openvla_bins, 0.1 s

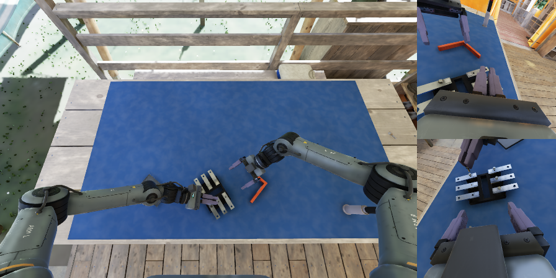R 141 181 785, -64 60 48, -50 -80 33, 94. L 27 275 736, 93 26 27, -10 86 -49, 8. Base. Head 0 68. Camera 904, 0 -37 -93

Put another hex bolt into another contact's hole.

128 128 128 128 128 128 255 132 131 133 135 134 128 14 128 128 128 128 128
